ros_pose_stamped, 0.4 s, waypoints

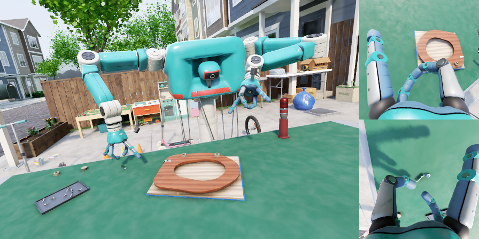R 321 -487 48, 0 1 -100, 84 -54 0, 20, tips 0 -17 112, 96 0 108, 0 16 111, -93 0 112. L 444 35 213, 54 -45 -71, 16 -77 62, 0, tips 0 8 114, 88 0 115, 0 -1 111, -90 0 113. Base. Camera 1107 -313 382, -96 12 -25, 15 98 -12
right_pose: {position: {x: 0.3207, y: -0.4874, z: 0.0481}, orientation: {x: -0.878, y: -0.478, z: -0.003, w: 0.002}}
right_gripper: {position: 0.0197}
right_thumb: {thumb_x: 0.0000, thumb_y: -0.0171, thumb_z: 0.1115}
right_index: {index_x: 0.0961, index_y: 0.0000, index_z: 0.1084}
right_middle: {middle_x: 0.0000, middle_y: 0.0161, middle_z: 0.1114}
right_ring: {ring_x: -0.0927, ring_y: 0.0000, ring_z: 0.1116}
left_pose: {position: {x: 0.4437, y: 0.0349, z: 0.2128}, orientation: {x: 0.908, y: 0.168, z: 0.245, w: 0.295}}
left_gripper: {position: 0.0000}
left_thumb: {thumb_x: 0.0000, thumb_y: 0.0077, thumb_z: 0.1145}
left_index: {index_x: 0.0881, index_y: 0.0000, index_z: 0.1153}
left_middle: {middle_x: 0.0000, middle_y: -0.0005, middle_z: 0.1108}
left_ring: {ring_x: -0.0897, ring_y: 0.0000, ring_z: 0.1134}
base: {forward: 0.0000, left: 0.0000, turn_left: 0.000}

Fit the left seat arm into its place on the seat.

right_pose: {position: {x: 0.3206, y: -0.4916, z: 0.0404}, orientation: {x: -0.878, y: -0.478, z: -0.003, w: -0.001}}
right_gripper: {position: 0.0000}
right_thumb: {thumb_x: 0.0000, thumb_y: -0.0010, thumb_z: 0.0990}
right_index: {index_x: 0.0898, index_y: 0.0000, index_z: 0.1138}
right_middle: {middle_x: 0.0000, middle_y: -0.0114, middle_z: 0.0906}
right_ring: {ring_x: -0.0881, ring_y: 0.0000, ring_z: 0.1152}
left_pose: {position: {x: 0.4440, y: 0.0351, z: 0.2127}, orientation: {x: 0.908, y: 0.169, z: 0.245, w: 0.295}}
left_gripper: {position: 0.0213}
left_thumb: {thumb_x: 0.0000, thumb_y: 0.0178, thumb_z: 0.1227}
left_index: {index_x: 0.0960, index_y: 0.0000, index_z: 0.1095}
left_middle: {middle_x: 0.0000, middle_y: -0.0182, middle_z: 0.1230}
left_ring: {ring_x: -0.0961, ring_y: 0.0000, ring_z: 0.1086}
